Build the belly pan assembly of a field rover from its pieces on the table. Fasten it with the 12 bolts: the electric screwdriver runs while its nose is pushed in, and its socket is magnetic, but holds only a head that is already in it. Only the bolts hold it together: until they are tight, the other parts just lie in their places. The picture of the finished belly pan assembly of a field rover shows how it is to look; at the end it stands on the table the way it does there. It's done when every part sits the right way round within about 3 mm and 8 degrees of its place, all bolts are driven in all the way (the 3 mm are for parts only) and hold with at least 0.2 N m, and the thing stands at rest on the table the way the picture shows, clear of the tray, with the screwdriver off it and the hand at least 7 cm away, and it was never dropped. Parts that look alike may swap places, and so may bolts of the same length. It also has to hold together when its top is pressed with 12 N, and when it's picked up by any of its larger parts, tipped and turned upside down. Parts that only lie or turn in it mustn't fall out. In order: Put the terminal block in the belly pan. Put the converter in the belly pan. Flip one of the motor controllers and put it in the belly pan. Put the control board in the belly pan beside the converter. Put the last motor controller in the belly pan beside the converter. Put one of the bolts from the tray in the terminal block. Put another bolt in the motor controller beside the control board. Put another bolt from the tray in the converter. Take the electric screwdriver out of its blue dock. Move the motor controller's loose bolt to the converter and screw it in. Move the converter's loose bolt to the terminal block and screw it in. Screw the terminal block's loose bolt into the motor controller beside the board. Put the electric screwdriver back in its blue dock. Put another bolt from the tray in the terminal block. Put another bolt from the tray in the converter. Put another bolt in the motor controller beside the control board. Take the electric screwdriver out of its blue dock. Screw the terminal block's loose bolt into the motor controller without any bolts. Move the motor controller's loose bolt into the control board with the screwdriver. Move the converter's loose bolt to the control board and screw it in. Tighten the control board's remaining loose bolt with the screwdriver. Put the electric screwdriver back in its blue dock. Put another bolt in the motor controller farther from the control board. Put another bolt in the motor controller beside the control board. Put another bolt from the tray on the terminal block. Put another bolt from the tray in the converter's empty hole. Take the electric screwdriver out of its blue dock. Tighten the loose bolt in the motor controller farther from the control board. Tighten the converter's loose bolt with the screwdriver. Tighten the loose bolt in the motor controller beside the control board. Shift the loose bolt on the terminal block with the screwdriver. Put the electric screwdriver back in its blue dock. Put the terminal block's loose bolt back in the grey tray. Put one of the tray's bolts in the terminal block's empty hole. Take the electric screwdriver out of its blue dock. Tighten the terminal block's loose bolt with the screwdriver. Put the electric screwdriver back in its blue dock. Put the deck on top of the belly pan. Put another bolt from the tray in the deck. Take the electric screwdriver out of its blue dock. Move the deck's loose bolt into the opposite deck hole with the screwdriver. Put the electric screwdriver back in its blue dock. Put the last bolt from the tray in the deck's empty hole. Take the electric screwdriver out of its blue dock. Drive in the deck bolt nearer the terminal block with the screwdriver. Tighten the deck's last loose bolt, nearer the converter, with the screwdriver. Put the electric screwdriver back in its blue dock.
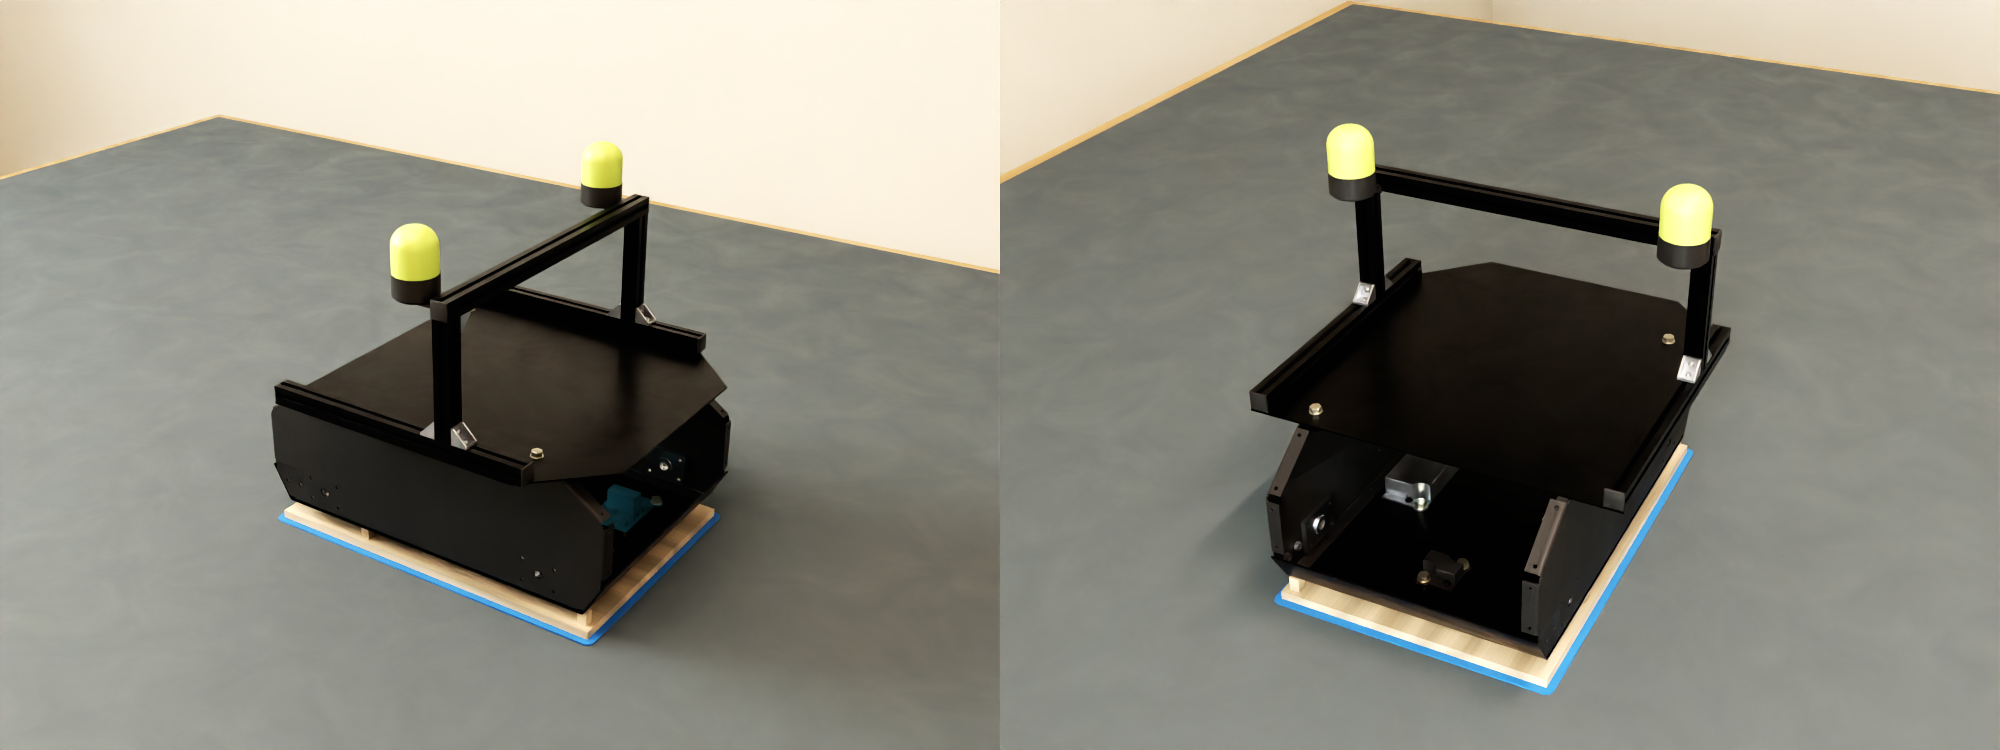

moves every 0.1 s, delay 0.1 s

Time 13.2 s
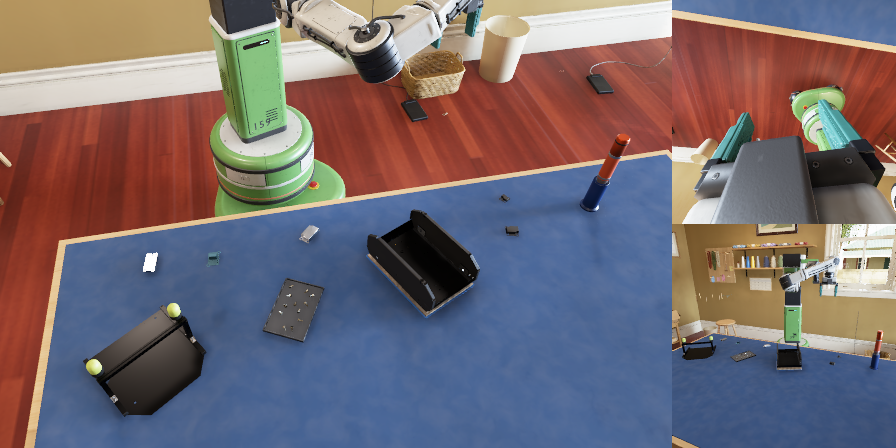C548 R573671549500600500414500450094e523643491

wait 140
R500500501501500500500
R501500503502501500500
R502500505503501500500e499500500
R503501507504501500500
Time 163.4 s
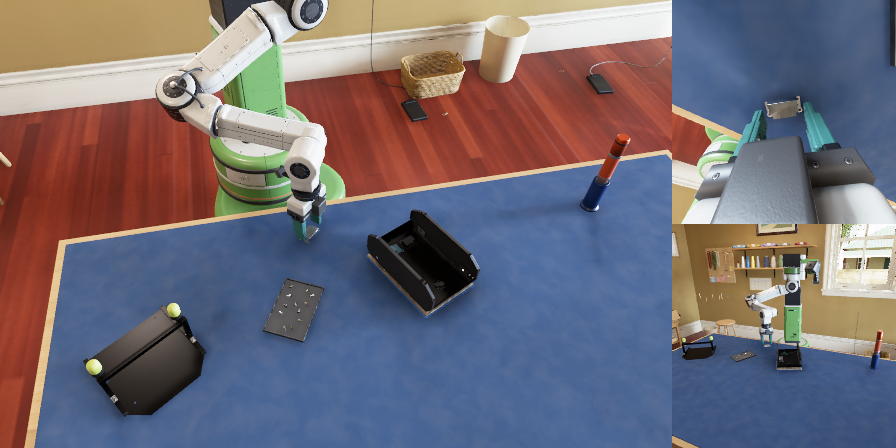C548 R486759474500600501446500416055e412689517

R500504501
hold
R500500500500500500460
R500500500500500500460
R500500500500500500460
hold
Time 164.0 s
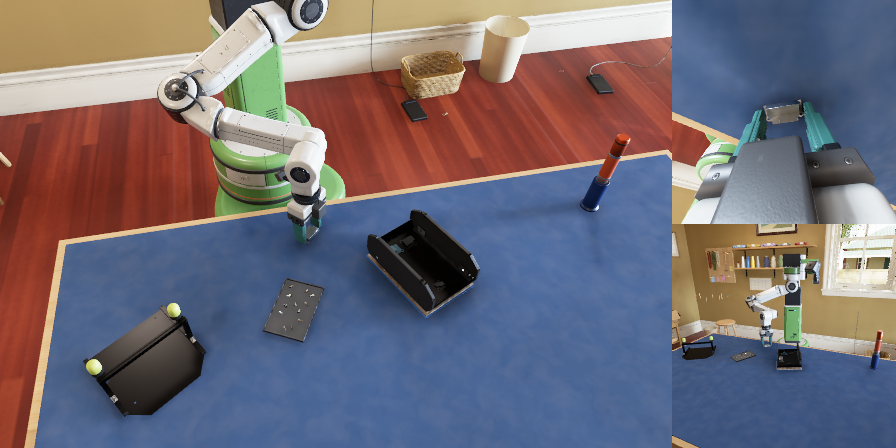C548 R486762474500600501446500416055e413691517

hold
R500499500500500500460
R500499500500500500460
R500499500500500500490
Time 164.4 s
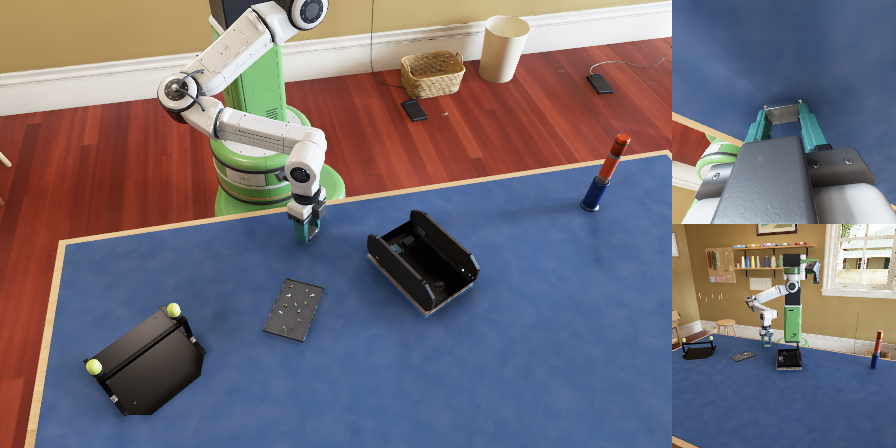C548 R486762474500600501446500416043e413691517

R500500500500500500490
R500500500500500500490
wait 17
R500494501
R500482501
R505471500500498500500
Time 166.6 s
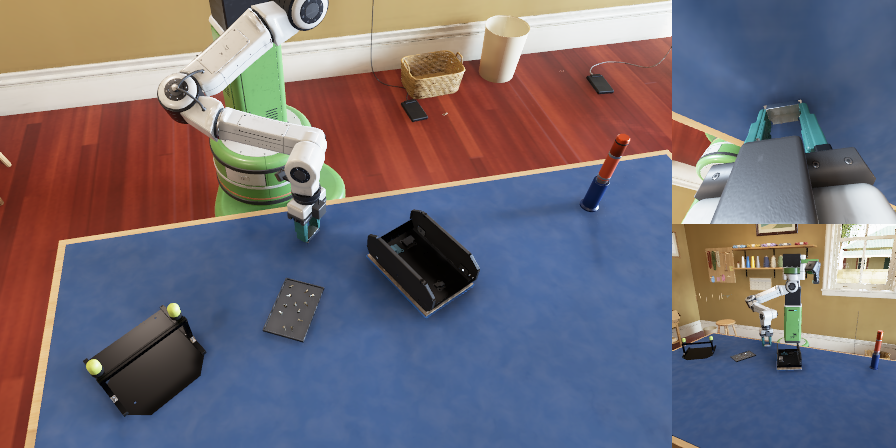C548 R486761474500600501446500416042e413690517

R516467496500493500500
R528469491500487500500
R538477487500482500500
R544484486500480500500e534486463
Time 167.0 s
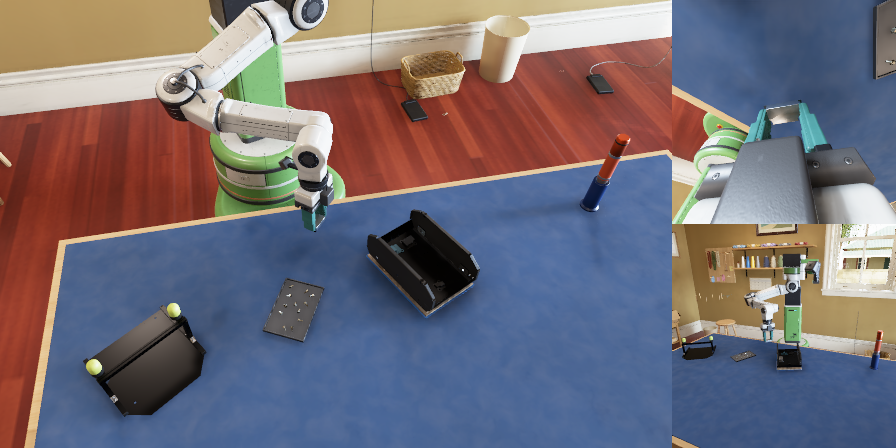C548 R492748473500600500454500411042e416684511

R548487487500479500500
R548487487500479500500
R547486487500479500500
R546485487500479499500
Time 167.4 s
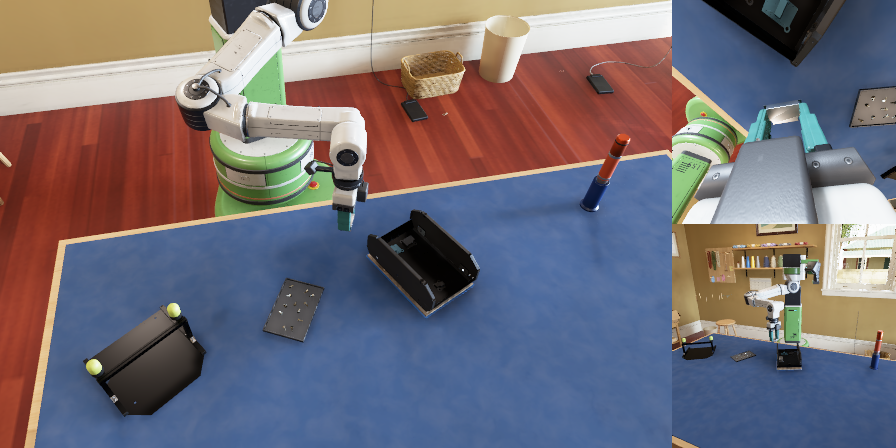C548 R515741466499600501487501401042e436677493

R546485488500479499500
R546485489499479500500e542485480
R546485488499479500500
R546486487500479500500
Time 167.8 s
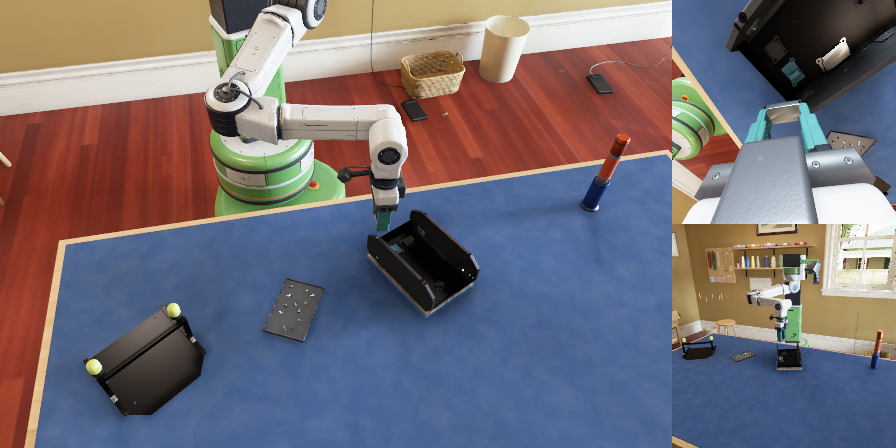C548 R532736462499600501515501401042e450673486

R545486487500479499500
R545488487499479499500
R545495487499480500500
R540509489500483500500e542499497
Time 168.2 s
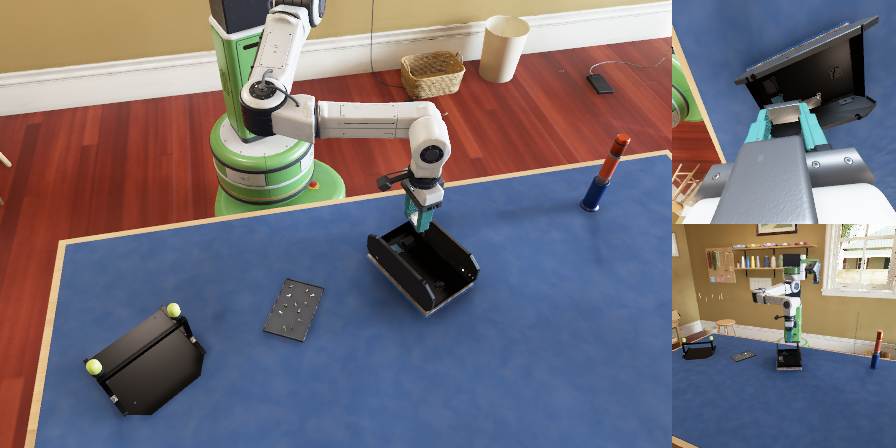C548 R552730456500600501545501411042e469669480

R523529494500490500500
R507543497
R500546499
R499541500499500499500e501521505
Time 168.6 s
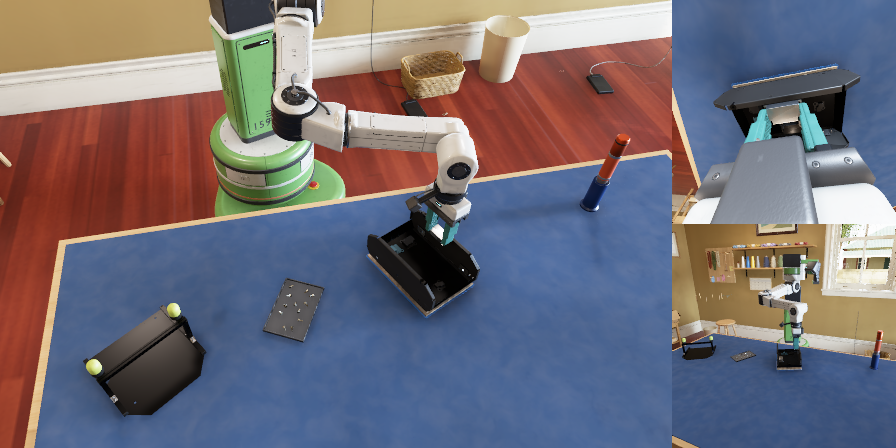C548 R563741453499600501559501419042e482673480

R499532500
R499521500
R499510500
hold
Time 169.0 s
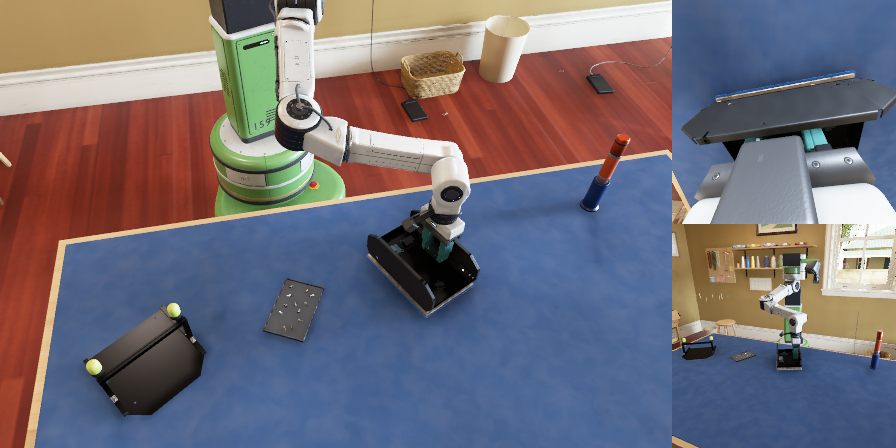C548 R563755453500600500559500420042e483681482

hold
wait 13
R500500500
R500501500
R500502500
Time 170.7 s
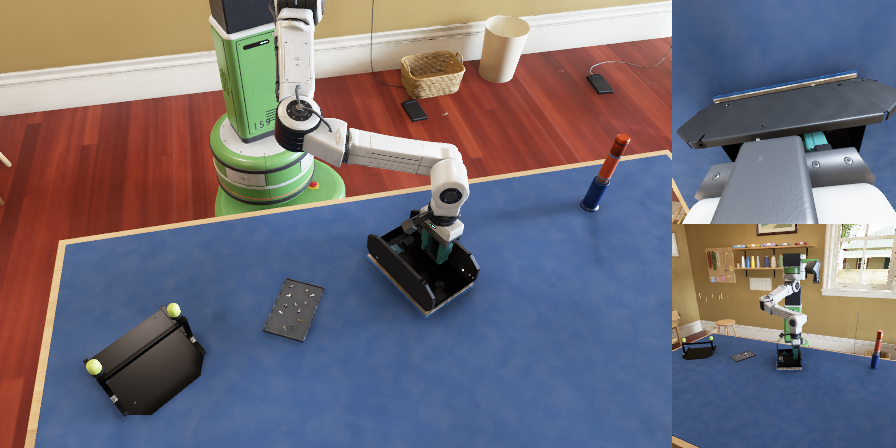C548 R562755453500600500559500419042e483681482

R500503500500500501500
R500504500
R500503501
R500502500
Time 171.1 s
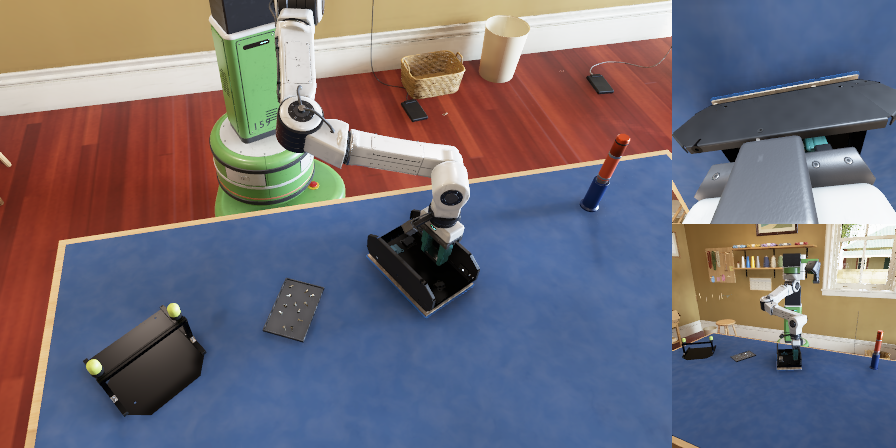C548 R563757453499600500559501419042e484682482

R500502500
R500502500
R500502500
R500503500
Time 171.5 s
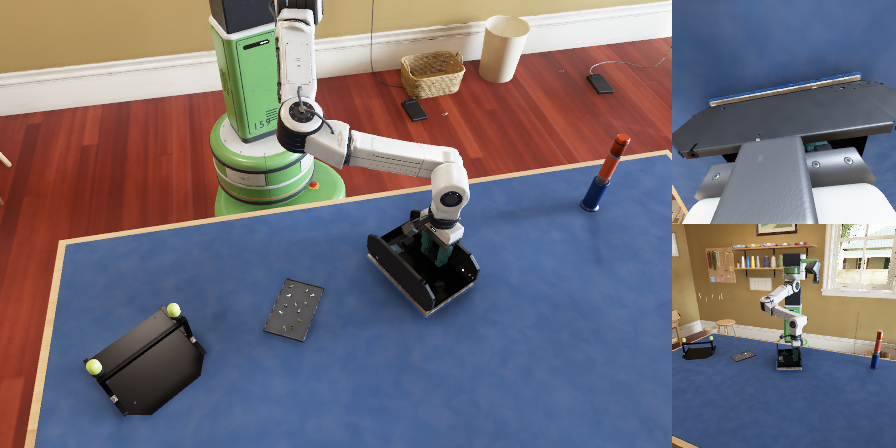C548 R563758453499600500559501419042e484682483

hold
R500503500
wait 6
R500502500
R500501500500500500515
R500501500500500500507
hold
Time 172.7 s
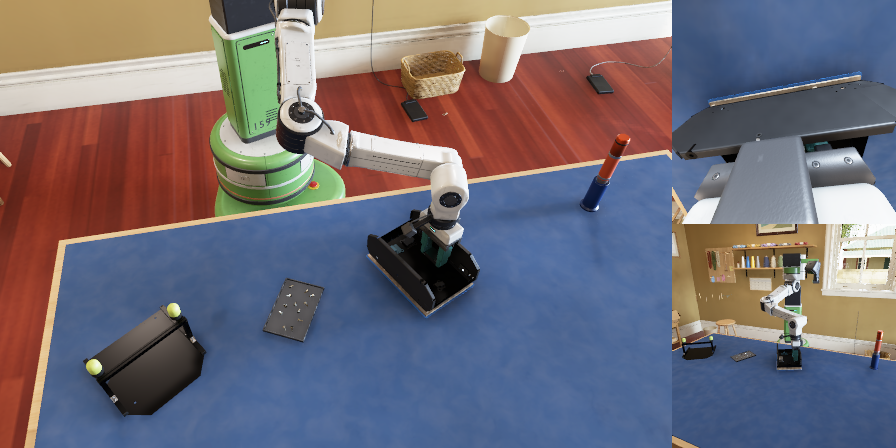C548 R562758453499600500559500420042e484683483

hold
hold
R500499500
hold
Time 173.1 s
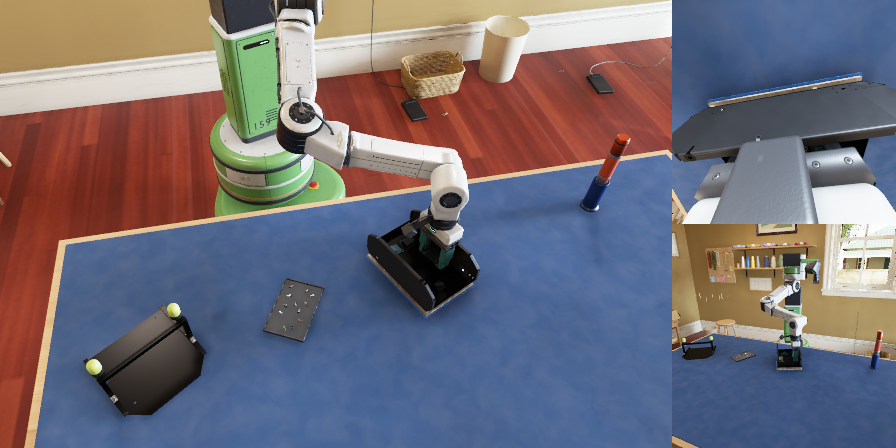C548 R563758453499600500559500420051e484683483

hold
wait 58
R499493499
R497481498
R495466497e493480494
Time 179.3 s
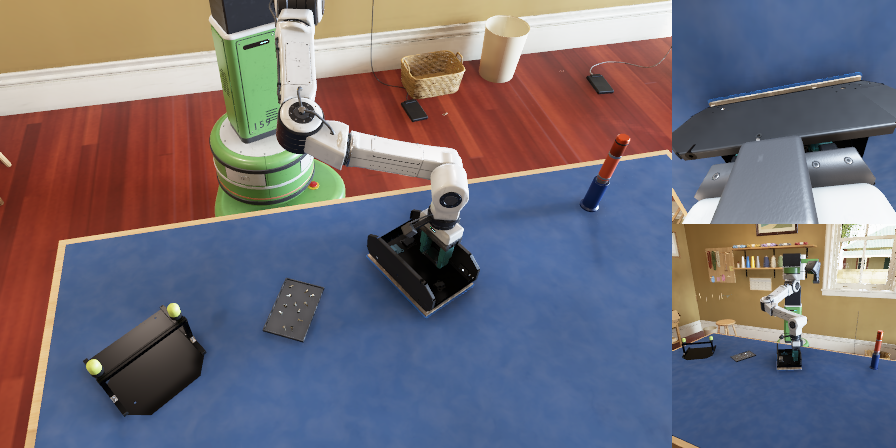C548 R562757452499600500559500420049e484682483

R494455496
R488453492500501501500
R478460487500505502500
R469474482501510503500e482482498
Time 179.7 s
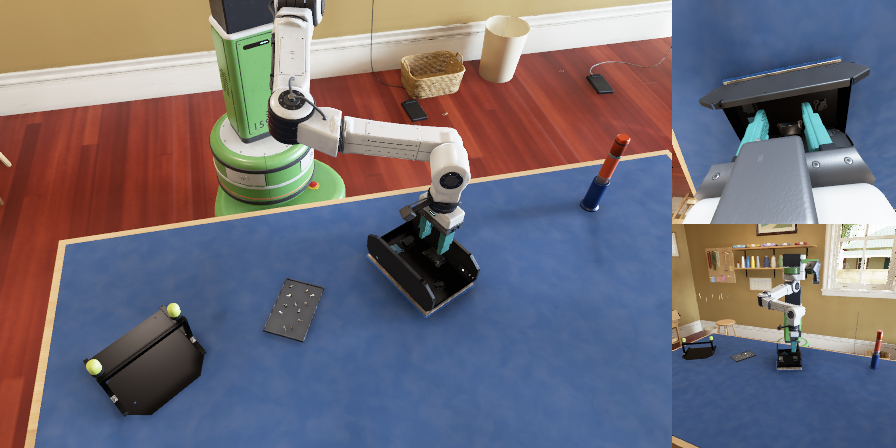C548 R559740450499600500559500419049e479673480

R461490478501513504500
R457501477501514505460
R456504476500515505500e480498502
R455505476499516505500
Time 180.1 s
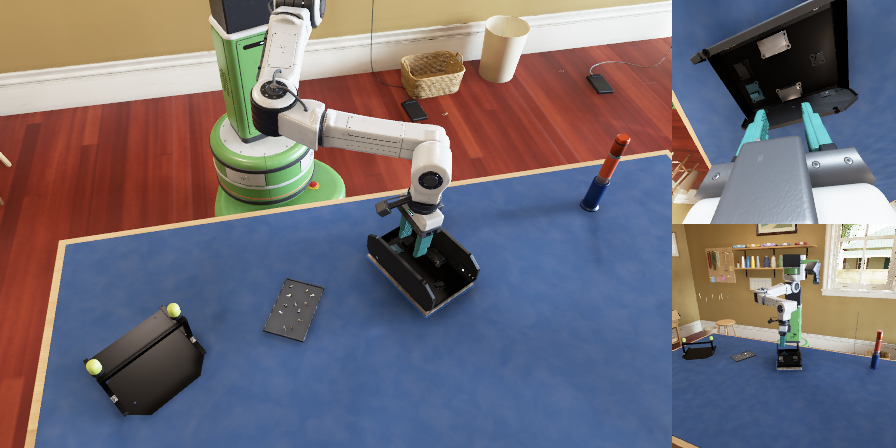C548 R544734441494600501544504410049e471669480

R454504477499515505500
R454504476499515505500e485498504
R455506476499515505500
R455506476498515505500
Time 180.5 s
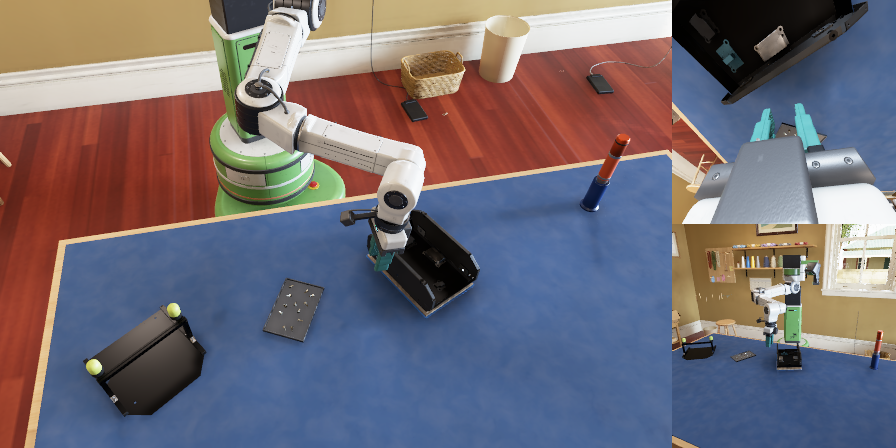C548 R524736431487599502522505403027e464669481

R455507476498515505500e491501502
R455504475498515505500
R455504475498514505500
R460504478498513504500
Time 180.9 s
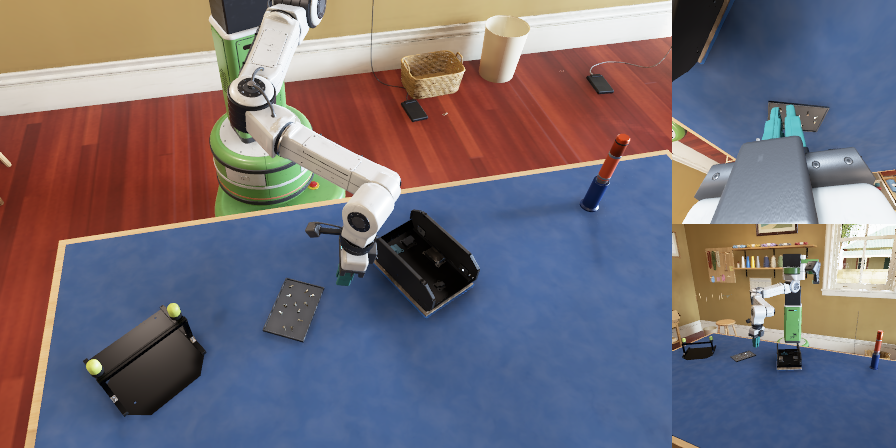C548 R503739419480598504496503400009e460669482

R468503482498510504500
R479501488498507503500e502498499
R490500495
R497499499
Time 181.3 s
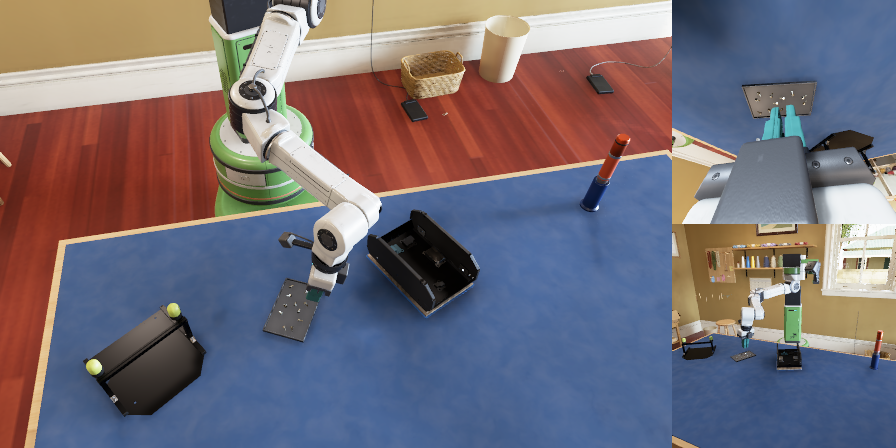C548 R491741412476597505484501401009e461670482

hold
hold
hold
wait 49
B501499500
